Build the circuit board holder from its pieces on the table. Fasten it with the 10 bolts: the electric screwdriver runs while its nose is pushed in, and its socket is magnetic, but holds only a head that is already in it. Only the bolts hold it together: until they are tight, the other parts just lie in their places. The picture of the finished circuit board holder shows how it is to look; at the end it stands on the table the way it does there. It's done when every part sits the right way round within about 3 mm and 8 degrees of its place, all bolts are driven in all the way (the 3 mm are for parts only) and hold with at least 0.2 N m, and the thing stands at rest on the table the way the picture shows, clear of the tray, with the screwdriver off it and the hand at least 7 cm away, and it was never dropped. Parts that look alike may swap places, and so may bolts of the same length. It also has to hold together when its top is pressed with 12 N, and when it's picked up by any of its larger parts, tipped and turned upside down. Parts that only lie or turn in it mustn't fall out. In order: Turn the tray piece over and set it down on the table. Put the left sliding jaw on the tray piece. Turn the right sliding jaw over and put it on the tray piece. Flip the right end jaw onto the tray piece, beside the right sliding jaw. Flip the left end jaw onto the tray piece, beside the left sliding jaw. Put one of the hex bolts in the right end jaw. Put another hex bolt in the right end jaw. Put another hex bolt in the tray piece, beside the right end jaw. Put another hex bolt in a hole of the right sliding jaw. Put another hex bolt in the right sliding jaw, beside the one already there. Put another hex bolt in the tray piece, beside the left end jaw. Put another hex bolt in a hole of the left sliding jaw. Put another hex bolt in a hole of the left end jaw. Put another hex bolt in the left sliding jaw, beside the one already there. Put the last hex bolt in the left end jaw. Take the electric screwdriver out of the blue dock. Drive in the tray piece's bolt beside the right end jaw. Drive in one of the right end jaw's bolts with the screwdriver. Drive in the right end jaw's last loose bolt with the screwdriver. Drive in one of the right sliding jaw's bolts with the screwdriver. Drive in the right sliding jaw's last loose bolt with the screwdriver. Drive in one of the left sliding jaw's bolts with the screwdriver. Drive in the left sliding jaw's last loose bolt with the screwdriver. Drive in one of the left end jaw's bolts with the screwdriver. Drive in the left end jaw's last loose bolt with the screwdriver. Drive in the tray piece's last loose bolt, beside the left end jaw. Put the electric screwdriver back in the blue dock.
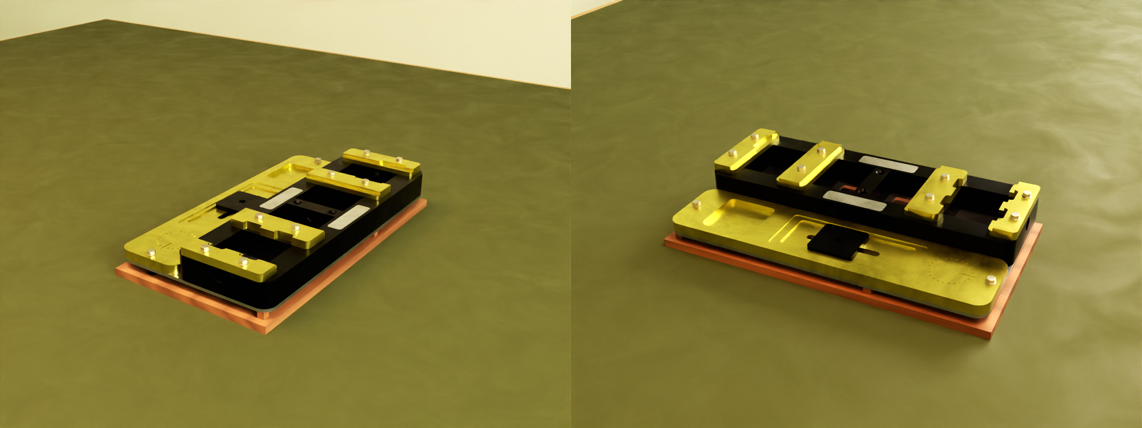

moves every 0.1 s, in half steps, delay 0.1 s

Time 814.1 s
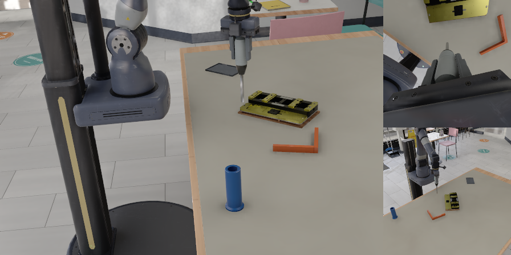C526 R526630626500600500589500455038e458524642

R485476393
R485476393
R485478393
R484480395
R485480393
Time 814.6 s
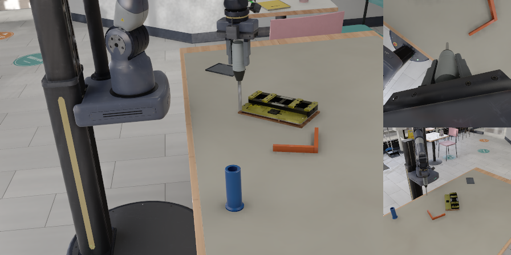C526 R522624597500600500589500455038e458525634

R486480392
R487482394
R486484396
R484484395
R484484395
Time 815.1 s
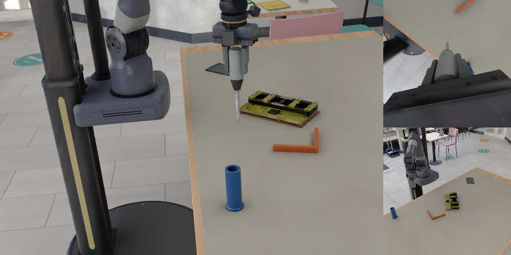C526 R519620568500600500589500455038e463529622

R484484395
R486484396
R483486397
R485492398
R485494398
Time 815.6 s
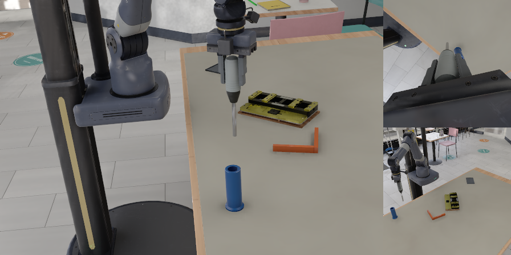C526 R515616539500600500589501455038e467538605

R486498405
R487504417
R492510442
R497512462
R499510484
